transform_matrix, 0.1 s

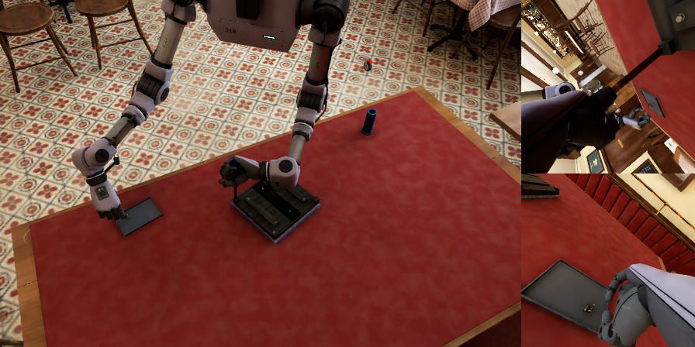R 542 -338 41, 1 -1 -100, 67 75 0, 5, tips 16 32 108, 22 61 109, 5 44 74, -11 40 66, -27 37 60. L 413 -10 181, 77 -64 -5, 64 76 10, 0, tips 34 -64 103, 21 -39 66, 5 -38 67, -11 -33 62, -26 -31 59. Base. Camera 1147 357 1205, -61 -19 -77, -29 96 0
right matrix: -0.746 0.666 0.006 0.542 0.666 0.746 -0.008 -0.338 -0.010 -0.002 -1.000 0.041; gripper: 0.005; thumb: 0.016 0.032 0.108; index: 0.022 0.061 0.109; middle: 0.005 0.044 0.074; ring: -0.011 0.040 0.066; little: -0.027 0.037 0.060
left matrix: 0.031 0.642 0.766 0.413 0.109 0.760 -0.641 -0.010 -0.994 0.103 -0.046 0.181; gripper: 0.000; thumb: 0.034 -0.064 0.103; index: 0.021 -0.039 0.066; middle: 0.005 -0.038 0.067; ring: -0.011 -0.033 0.062; little: -0.026 -0.031 0.059
base: 0.000 0.000 0.000

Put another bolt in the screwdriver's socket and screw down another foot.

right matrix: -0.746 0.665 0.006 0.542 0.665 0.746 -0.008 -0.338 -0.010 -0.002 -1.000 0.041; ring: -0.011 0.040 0.065; little: -0.027 0.037 0.059
left matrix: 0.044 0.644 0.764 0.410 0.108 0.757 -0.644 -0.010 -0.993 0.111 -0.036 0.177; thumb: 0.035 -0.065 0.102; index: 0.019 -0.045 0.059; middle: 0.008 -0.046 0.056; ring: -0.009 -0.041 0.055; little: -0.026 -0.041 0.047
